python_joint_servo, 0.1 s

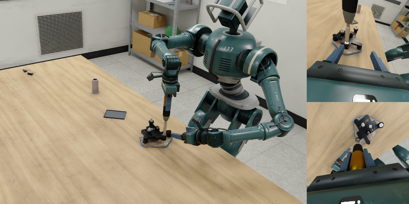R joints 96 -4 -89 60 -85 94 -85, 505 75 219, 1 0 -100, -50 -86 -1, 34. L joints 39 50 -51 88 -51 62 -84, 462 140 98, 0 -93 -37, -100 0 0, 80. Torso joints 354. Base. Camera 1401 1041 948, -57 -67 -48, -78 62 6
right.servo_j([1.684, -0.072, -1.548, 1.047, -1.488, 1.633, -1.491])
right.gripper.move(0.034)
left.servo_j([0.679, 0.878, -0.895, 1.530, -0.899, 1.080, -1.472])
left.gripper.move(0.080)
torso.move(0.354)
base.move(0.000, 0.000, 0.000)

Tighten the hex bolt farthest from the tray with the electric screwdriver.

right.servo_j([1.681, -0.071, -1.548, 1.040, -1.486, 1.637, -1.498])
right.gripper.move(0.001)
